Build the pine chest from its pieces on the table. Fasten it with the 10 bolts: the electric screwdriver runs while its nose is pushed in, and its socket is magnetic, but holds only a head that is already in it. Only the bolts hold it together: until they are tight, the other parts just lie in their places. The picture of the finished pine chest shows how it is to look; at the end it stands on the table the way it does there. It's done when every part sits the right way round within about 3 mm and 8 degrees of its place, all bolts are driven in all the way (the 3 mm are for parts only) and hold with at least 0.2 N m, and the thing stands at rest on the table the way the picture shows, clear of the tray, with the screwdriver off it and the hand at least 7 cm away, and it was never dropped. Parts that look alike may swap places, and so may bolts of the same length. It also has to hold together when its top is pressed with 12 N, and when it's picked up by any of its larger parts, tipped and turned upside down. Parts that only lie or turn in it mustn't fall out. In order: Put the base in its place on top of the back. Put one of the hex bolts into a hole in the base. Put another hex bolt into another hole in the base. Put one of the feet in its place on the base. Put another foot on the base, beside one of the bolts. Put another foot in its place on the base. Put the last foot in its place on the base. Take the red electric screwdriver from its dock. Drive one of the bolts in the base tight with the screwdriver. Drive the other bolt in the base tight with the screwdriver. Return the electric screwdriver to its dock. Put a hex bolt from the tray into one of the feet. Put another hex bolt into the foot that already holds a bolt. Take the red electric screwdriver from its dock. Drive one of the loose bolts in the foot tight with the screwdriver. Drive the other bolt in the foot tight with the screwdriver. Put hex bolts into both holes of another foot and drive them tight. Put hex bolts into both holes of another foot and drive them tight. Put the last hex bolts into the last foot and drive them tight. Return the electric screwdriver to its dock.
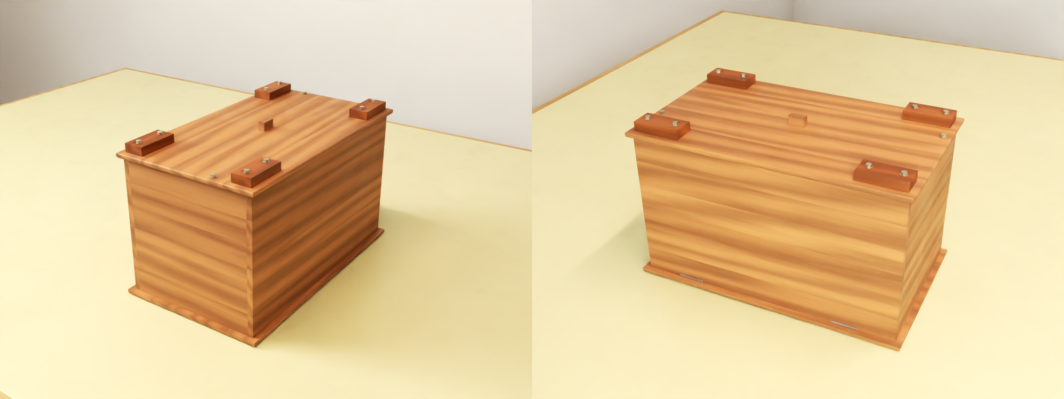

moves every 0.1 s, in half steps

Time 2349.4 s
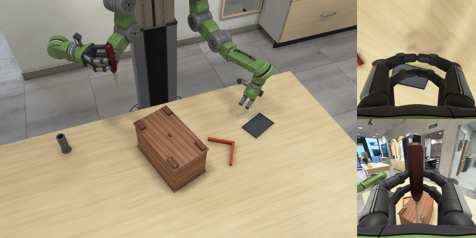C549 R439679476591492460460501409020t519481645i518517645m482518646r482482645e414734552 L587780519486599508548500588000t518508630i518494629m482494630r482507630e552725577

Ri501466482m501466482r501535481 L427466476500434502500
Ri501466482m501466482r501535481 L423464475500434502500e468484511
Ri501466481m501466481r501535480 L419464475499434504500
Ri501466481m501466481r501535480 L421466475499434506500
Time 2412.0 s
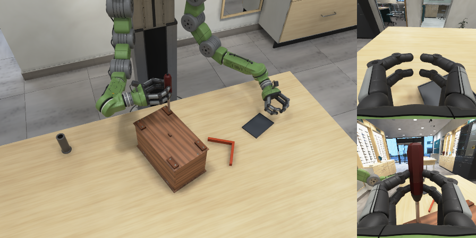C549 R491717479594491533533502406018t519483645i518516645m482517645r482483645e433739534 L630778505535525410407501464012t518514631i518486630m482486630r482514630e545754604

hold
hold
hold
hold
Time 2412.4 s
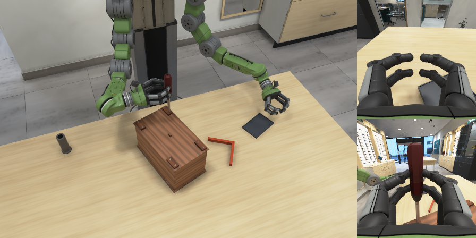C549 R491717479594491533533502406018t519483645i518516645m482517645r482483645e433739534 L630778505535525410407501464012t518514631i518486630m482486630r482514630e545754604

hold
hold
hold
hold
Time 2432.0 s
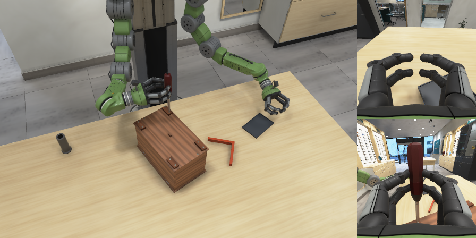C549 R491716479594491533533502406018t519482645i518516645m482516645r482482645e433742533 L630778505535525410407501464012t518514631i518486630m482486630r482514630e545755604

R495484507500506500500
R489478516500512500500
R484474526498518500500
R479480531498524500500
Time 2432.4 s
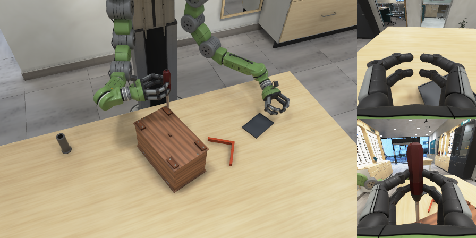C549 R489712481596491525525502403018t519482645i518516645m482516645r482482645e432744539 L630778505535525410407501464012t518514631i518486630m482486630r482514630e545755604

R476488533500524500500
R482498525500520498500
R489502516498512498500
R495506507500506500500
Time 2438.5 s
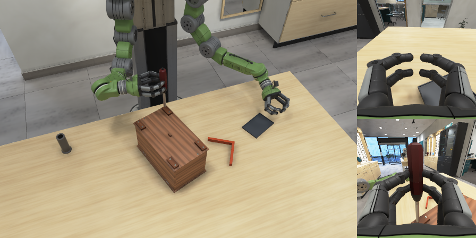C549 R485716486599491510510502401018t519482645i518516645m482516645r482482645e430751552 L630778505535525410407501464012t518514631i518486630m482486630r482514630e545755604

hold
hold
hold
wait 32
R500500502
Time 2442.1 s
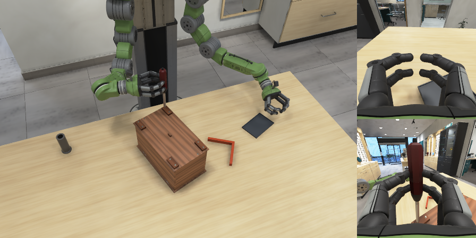C549 R485716486599491510510502401018t519482645i518516645m482516645r482482645e430751551 L630778505535525410407501464012t518514631i518486630m482486630r482514630e545756604

R500502502
hold
R498500502
R497500504
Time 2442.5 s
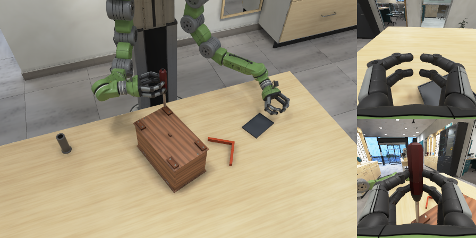C549 R485717486599491510510502401018t519482645i518516645m482516645r482482645e430752551 L630778505535525410407501464012t518514631i518486630m482486630r482514630e545756604

R499500504
hold
hold
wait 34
R500502502
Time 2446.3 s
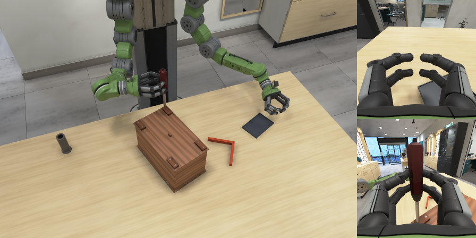C549 R486717486599491510510502401018t519482645i518516645m482516645r482482645e430752552 L630778505535525410407501464012t518514631i518486630m482486630r482514630e545756604

R500504502
hold
R498504502
R498506502
hold
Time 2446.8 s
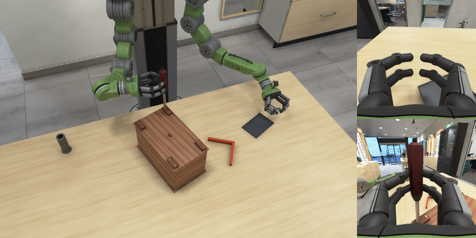C549 R485717486599491510510501401018t519482645i518516645m482516645r482482645e430752552 L630778505535525410407501464012t518514631i518486630m482486630r482514630e545756604

hold
R500506500
hold
hold
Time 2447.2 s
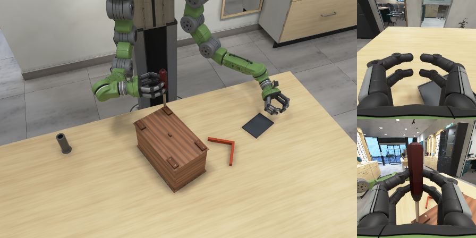C549 R486718486599491510510501401018t519482645i518516645m482516645r482482645e430752552 L630778505535525410407501464012t518514631i518486630m482486630r482514630e545756604

hold
R498504502
R498506502
hold
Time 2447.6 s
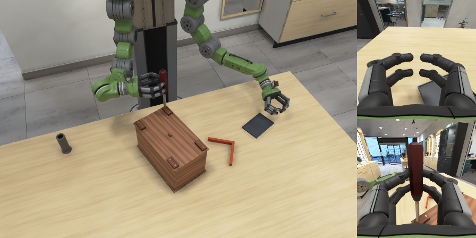C549 R485718486599491510510501401018t519482645i518516645m482516645r482482645e430752552 L630778505535525410407501464012t518514631i518486630m482486630r482514630e545756604

R500504502
hold
hold
hold
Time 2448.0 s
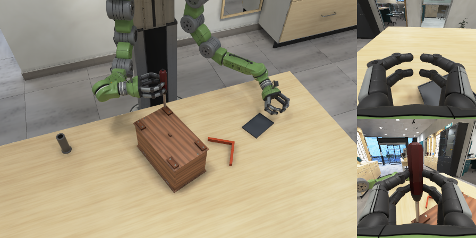C549 R486718486599491510510501401018t519482645i518516645m482517645r482482645e430752552 L630778505535525410407501464012t518514631i518486630m482486630r482514630e545756604

hold
hold
hold
hold
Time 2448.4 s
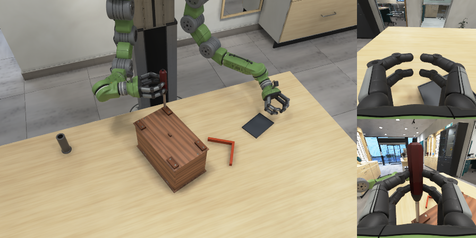C549 R486718486599491510510501401018t519482645i518516645m482517645r482482645e430752552 L630778505535525410407501464012t518514631i518486630m482486630r482514630e545756604

hold
hold
hold
hold
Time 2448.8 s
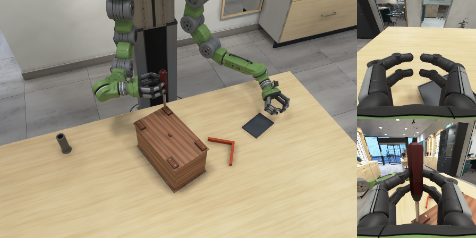C549 R486718486599491510510501401018t519482645i518516645m482517645r482482645e431752552 L630778505535525410407501464012t518514631i518486630m482486630r482514630e545756604

hold
hold
hold
hold
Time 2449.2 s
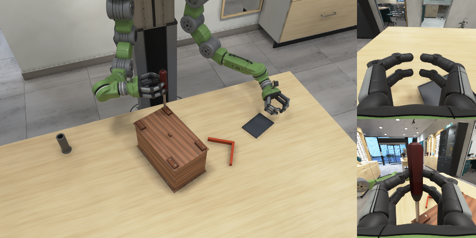C549 R486718486599491510510501401018t519482645i518516645m482517645r482482645e431752552 L630778505535525410407501464012t518514631i518486630m482486630r482514630e545756604

hold
hold
hold
hold
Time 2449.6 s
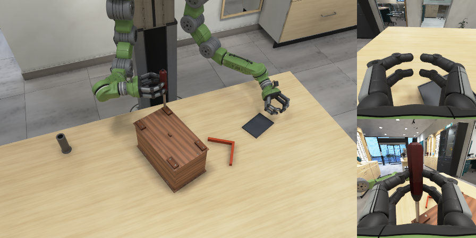C549 R486718486599491510510501401018t519482645i518516645m482517645r482482645e431752552 L630778505535525410407501464012t518514631i518486630m482486630r482514630e545756604

hold
hold
hold
hold
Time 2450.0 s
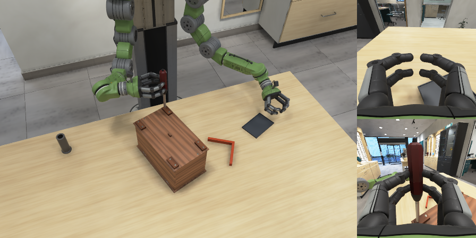C549 R486718486599491510510501401018t519482645i518516645m482517645r482482645e431752552 L630778505535525410407501464012t518514631i518486630m482486630r482514630e545756604

hold
hold
hold
hold
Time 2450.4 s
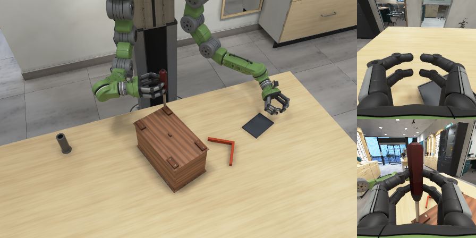C549 R486718486599491510510501401018t519482645i518516645m482517645r482482645e431752552 L630778505535525410407501464012t518514631i518486630m482486630r482514630e545756604

hold
hold
hold
hold
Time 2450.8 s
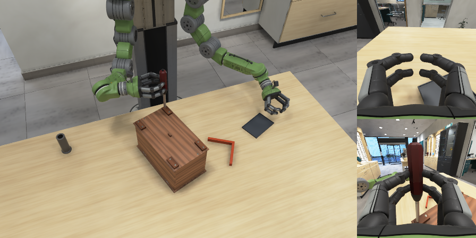C549 R486718486599491510510501401018t519482645i518516645m482517645r482482645e431752552 L630778505535525410407501464012t518514631i518486630m482486630r482514630e545756604

hold
hold
R500504502
R500506502
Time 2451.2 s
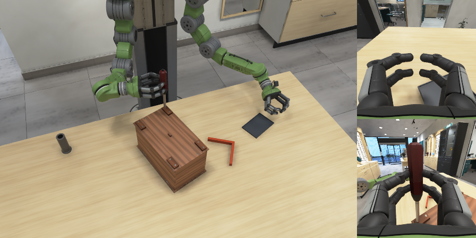C549 R486718486599491510510501401018t519482645i518516645m482517645r482482645e431752552 L630778505535525410407501464012t518514631i518486630m482486630r482514630e545756604

hold
R498506500
hold
hold
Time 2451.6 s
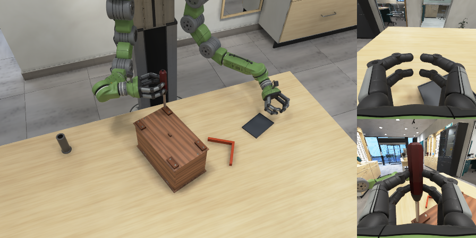C549 R485719486599491510510501401018t519482645i518516645m482516645r482482645e430752552 L630778505535525410407501464012t518514631i518486630m482486630r482514630e545756604

R500506502
hold
R500506502
hold
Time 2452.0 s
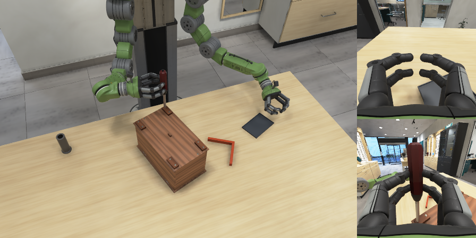C549 R486719486599491510510501401018t519482645i518516645m482517645r482482645e431752552 L630778505535525410407501464012t518514631i518486630m482486630r482514630e545756604

R498506500
hold
R500508502
R500506502
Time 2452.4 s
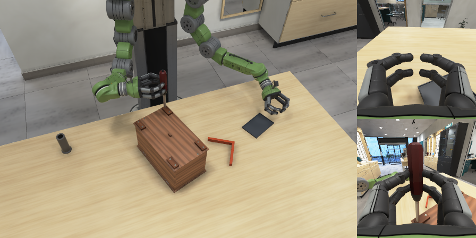C549 R486719486599491510510501401018t519482645i518516645m482517645r482482645e431752552 L630778505535525410407501464012t518514631i518486630m482486630r482514630e545756603

hold
R498506500
hold
hold
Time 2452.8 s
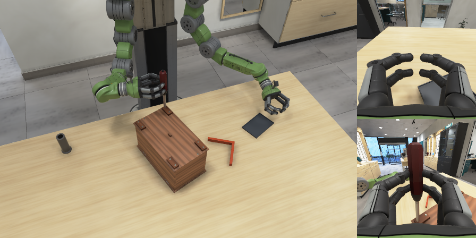C549 R485719486599491510510501401018t519482645i518516645m482516645r482482645e431752552 L630778505535525410407501464012t518514631i518486630m482486630r482514630e545756603

R500508502
hold
hold
hold
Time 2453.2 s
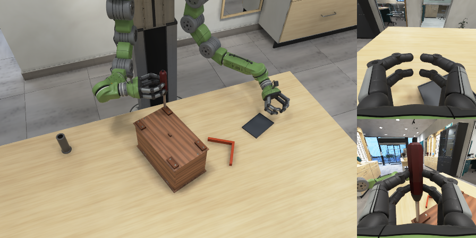C549 R486719486599491510510501401018t519482645i518516645m482517645r482482645e431752552 L630778505535525410407501464012t518514631i518486630m482486630r482514630e545756603

hold
hold
hold
hold
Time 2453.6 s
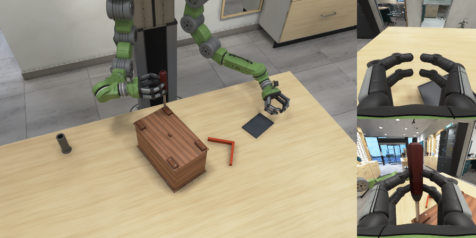C549 R486719486599491510510501401018t519482645i518516645m482517645r482482645e431752552 L630778505535525410407501464012t518514631i518486630m482486630r482514630e545756603

R498508500
hold
hold
hold
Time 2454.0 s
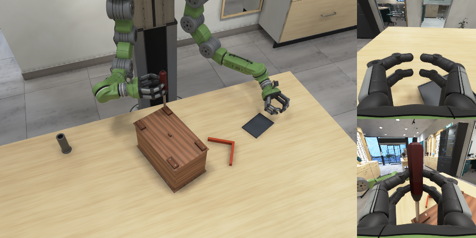C549 R485720486599491510510501401018t519482645i518516645m482517645r482482645e431752552 L630778505535525410407501464012t518514631i518486630m482486630r482514630e545756603

hold
R500508502500500500500
hold
hold
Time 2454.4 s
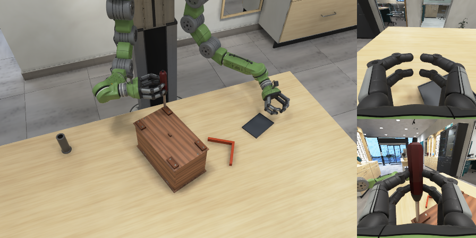C549 R486720487599491510510501401018t519482645i518516645m482517645r482482645e431753553 L630778505535525410407501464012t518514631i518486630m482486630r482514630e545756603

hold
hold
hold
hold
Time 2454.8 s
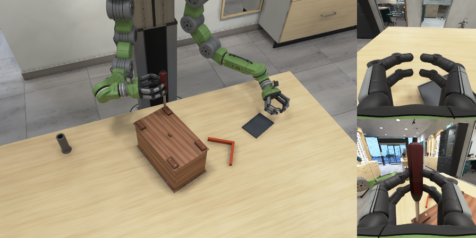C549 R486720486599491510510501401018t519482645i518516645m482517645r482482645e431753553 L630778505535525410407501464012t518514631i518486630m482486630r482514630e545756603

R498508500
hold
Ri500466481m500466481
Rt499519492i500462477m500463478r500531485
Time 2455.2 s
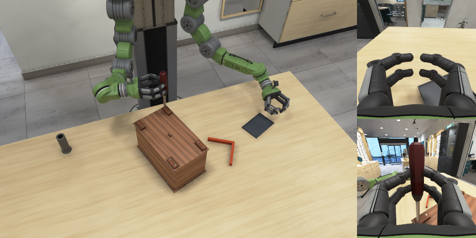C549 R485720487599491511511501401018t519484644i518518646m482518646r482484644e431752552 L630778505535525410407501464012t518514631i518486630m482486630r482514630e545756604

hold
Ri500465479m500465479r501532483
Rt500522489i500467481m500467481r501534482e500514498
Le500500500
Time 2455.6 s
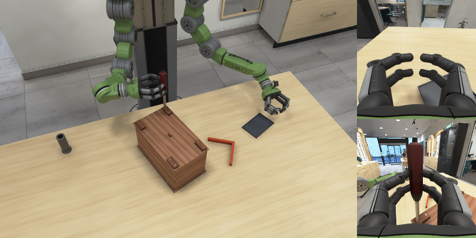C549 R485720486599490510510501401018t518482645i518516645m482516645r482482645e431753552 L630778505535525410407501464012t518514631i518486630m482486630r482514630e545756603

Re500508500
hold
Ri500467482m500467482
R500502500
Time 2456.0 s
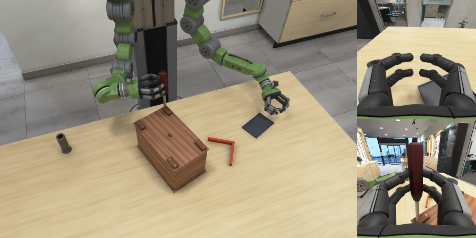C549 R485720486599490510510501401018t519482645i518516645m482516645r482482645e430754552 L630778505535525410407501464012t518514631i518486630m482486630r482514630e545756604

R500498500
R500494500
R498490502
R498488502
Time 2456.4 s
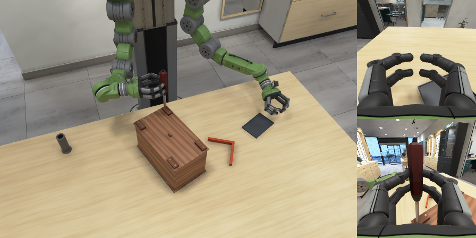C549 R486719486599491510510501401018t519482645i518516645m482516645r482482645e430754552 L630778505535525410407501464012t518514631i518486630m482486630r482514630e545756604

R498484502
R499480504
R499484504
R499490504
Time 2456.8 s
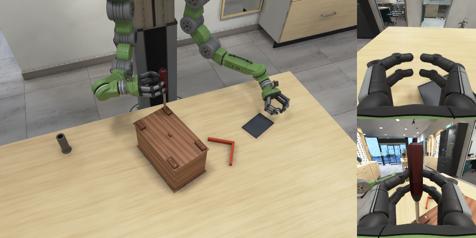C549 R486716486599491510510501401018t519482645i518516645m482516645r482482645e430753551 L630778505535525410407501464012t518514631i518486630m482486630r482514630e544756604

R498494502
hold
hold
hold
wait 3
